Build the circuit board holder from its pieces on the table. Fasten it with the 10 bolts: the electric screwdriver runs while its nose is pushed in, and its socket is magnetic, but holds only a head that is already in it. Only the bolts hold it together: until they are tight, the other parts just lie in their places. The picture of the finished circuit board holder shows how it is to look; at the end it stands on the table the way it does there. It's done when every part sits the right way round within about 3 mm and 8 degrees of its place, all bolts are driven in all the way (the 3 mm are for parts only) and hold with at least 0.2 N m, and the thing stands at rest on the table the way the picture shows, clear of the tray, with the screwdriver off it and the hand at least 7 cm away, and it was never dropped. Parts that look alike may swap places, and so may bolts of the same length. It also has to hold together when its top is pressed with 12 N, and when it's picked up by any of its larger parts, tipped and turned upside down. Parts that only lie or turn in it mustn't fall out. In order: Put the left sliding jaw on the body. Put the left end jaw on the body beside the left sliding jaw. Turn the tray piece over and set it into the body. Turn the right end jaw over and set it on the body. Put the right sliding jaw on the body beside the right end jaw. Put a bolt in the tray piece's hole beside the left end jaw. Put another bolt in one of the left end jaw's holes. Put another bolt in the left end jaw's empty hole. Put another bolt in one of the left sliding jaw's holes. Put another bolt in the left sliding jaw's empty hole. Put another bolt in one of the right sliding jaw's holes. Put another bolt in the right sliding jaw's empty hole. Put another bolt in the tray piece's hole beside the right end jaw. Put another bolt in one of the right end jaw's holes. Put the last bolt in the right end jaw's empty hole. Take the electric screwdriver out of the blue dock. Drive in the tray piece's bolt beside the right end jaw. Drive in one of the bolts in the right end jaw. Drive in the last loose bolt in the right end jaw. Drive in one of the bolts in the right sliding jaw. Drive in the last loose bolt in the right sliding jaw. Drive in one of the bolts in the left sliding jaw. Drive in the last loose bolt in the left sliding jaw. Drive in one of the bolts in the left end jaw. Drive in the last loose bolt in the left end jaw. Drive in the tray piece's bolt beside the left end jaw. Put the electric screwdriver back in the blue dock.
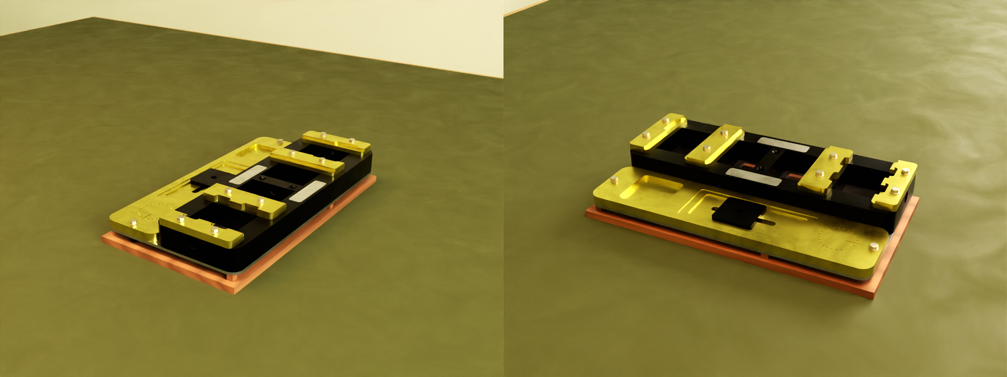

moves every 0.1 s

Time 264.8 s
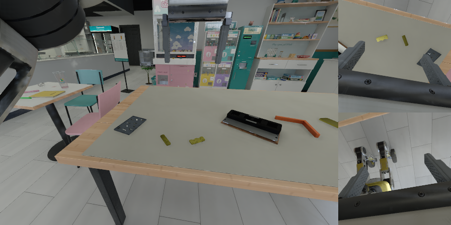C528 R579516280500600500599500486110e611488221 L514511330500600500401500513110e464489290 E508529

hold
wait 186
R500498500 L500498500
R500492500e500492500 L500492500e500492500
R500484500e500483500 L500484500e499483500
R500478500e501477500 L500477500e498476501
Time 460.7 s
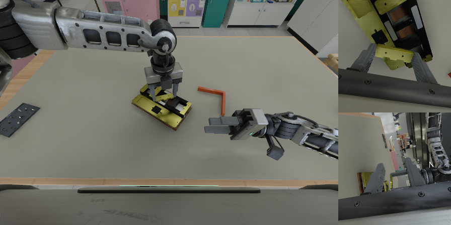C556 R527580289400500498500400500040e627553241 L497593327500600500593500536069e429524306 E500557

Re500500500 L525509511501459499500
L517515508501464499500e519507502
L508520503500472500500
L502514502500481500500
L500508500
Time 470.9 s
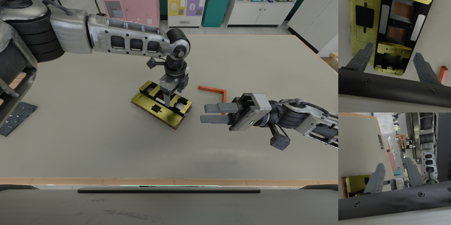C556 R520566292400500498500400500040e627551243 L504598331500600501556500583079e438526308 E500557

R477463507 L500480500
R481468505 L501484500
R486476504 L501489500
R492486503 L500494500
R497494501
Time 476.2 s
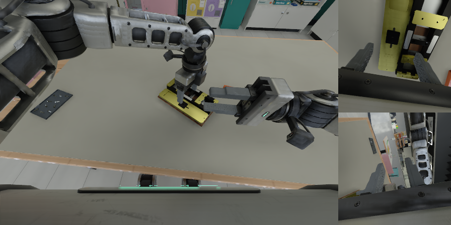C556 R520554293401500510500400500040e629539243 L517593330500600500566500576079e448525305 E500557

R493499502500497500500 L488499502501496500500 B518499459
R490499502500496500500 L484499501501495500500 B512500472
R486500503500494500500 L479500502500495499500 B506500486
R485500502500494500500 L478500502500494499500
R487500502500495500500 L481500502500495500500
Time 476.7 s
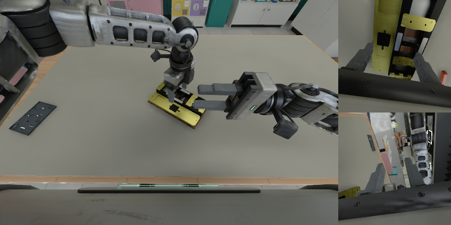C556 R514554294400500501500400500040e626550248 L507593331500600501558499582079e441524308 E500557

R491500501500497499500 L487500501500497500500
R496500501500498499500 L493500500500498500500
R499500501500499500500e499507502
hold
L500500500
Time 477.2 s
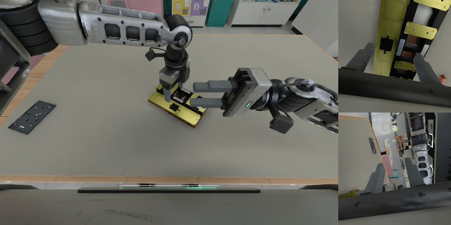C556 R512553294400500498500400500040e625553251 L504592331500600501556499583079e437523307 E500557

hold
hold
hold
R500500500 L500500500
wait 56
L497500500500501500460
L487499499500507500460
L475499498500514500460
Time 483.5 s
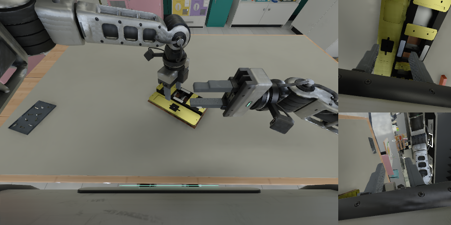C556 R512553294400500498500400500040e625553251 L502592331500600501559499580044e435523307 E500557

L462499497500520500465
R498501501499500499472 L454499496500524500500
R489504506493500496500 L451498495500526501500
R479508511487501493500 L452497495500527501500
R469512516481502490500 L452498495500527501500
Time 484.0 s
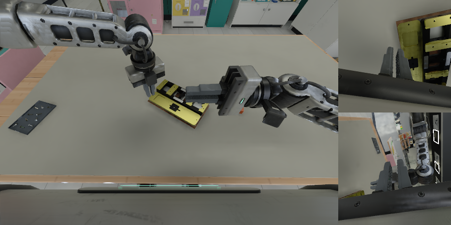C556 R508555297400505498494401510012e623554257 L479591328500600501588499548007e413522300 E500557

R462514518477502488500 L451498495499526500500
R458515520475504487500 L451497495499526500500
R457517521474506486500 L451496496500527501500
R458518522474507485500 L451497496500528501500e467497471
R458519523474509485500 L450499495500528501500
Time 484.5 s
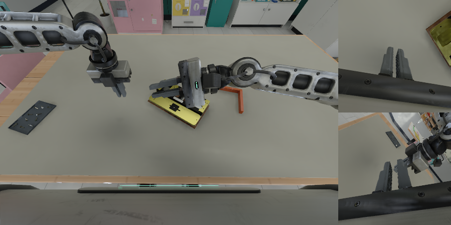C556 R486563307404529498474419553012e607545287 L452589325500600501600500500007e393521286 E500557

R458519523474510485500 L450499496500527500500
R458519523475511485500 L450499496499527501500
R459518524476513485500 L450499497499527501500
R460517524476515486500 L450499496500528500500
R459517523477516486500 L449499495500528500500
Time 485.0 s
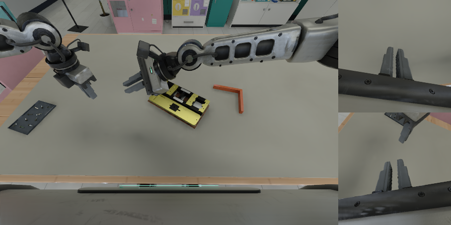C556 R463573319415553499473459587012e578527306 L425589323501600501587500451007e379523267 E500557

R458517523478516486500 L449499495500527501500
R460516523480516486500 L450499494500527501500
R463515521482516487500 L450499493500528500500
R471511515486514490500 L450498493500528500500
R480507509490510493500 L451499494500528501500
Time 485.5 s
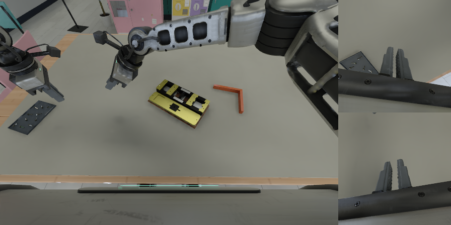C556 R443581330431572499494496600012e548523309 L398588319501600501552500415007e373526251 E500557

R491503504495505497500 L451499495500528501500
R497501500498502499500 L449499496500528500500
L449497496500527500500
L450496496500527501500
R500500500 L452496496500527501500
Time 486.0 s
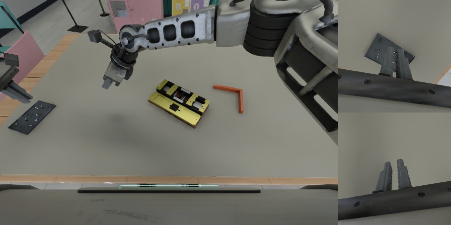C556 R441582331433574499499500600012e543523308 L371587316501600500504500400007e372527244 E500557

L455497496500525501500
L465499497500519501500
L477500498500513501500
L489500500500507500500
L496500501500503500500
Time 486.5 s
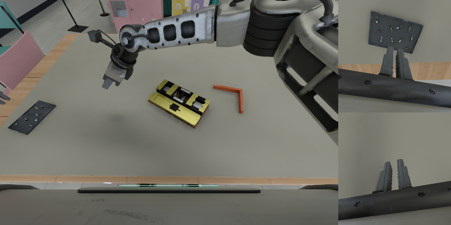C556 R441582331433574499499500600012e543523308 L355586314501600500474500403007e372527244 E500557

hold
hold
hold
hold
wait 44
L501502502500502500500
